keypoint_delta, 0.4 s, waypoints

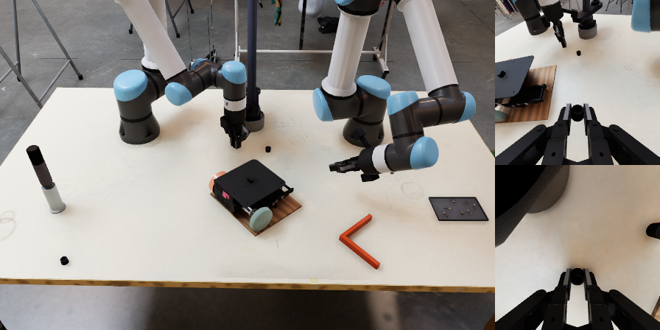R -43 911 1198, 0 100 0, 69 0 -72, 18. L 273 812 944, -57 62 54, 77 19 60, 18. Camera 937, 0 65 76, 100 0 0

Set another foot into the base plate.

R500500500513501487488501513 L418512459469451513499461531
